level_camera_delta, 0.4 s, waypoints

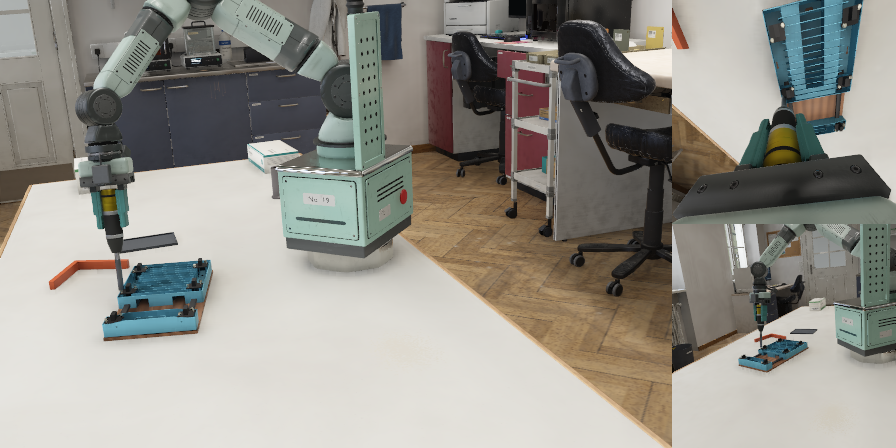R -466 410 1409, 2 99 -17, 100 -1 6, 34. Camera 1347, -2 30 95, 100 6 0

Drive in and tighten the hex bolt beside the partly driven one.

R500501500500500500467
